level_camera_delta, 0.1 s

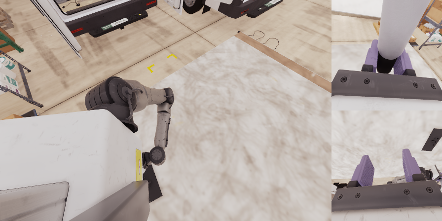R 316 346 -177, 1 99 13, -79 8 -61, 55. L -203 550 -22, -96 1 -27, -27 -10 96, 29. Base. Camera 1578, 0 91 42, 100 0 0

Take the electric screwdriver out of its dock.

R493490531503468498500 L552494499503490502471 B500500500
